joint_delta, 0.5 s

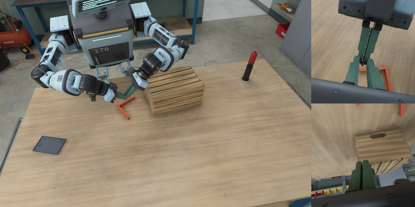R joints 110 24 -73 79 110 -68 134, 578 8 201, -7 70 -71, -100 -9 1, 2. L joints 105 30 -63 89 99 -69 -31, 576 27 216, 7 -70 -71, -100 -9 0, 16. Torso joints 368. Base. Camera 1342 -26 931, -66 17 -73, 30 95 -4

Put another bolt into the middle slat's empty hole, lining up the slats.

R500500500500500500500498 L497499502497503502496484
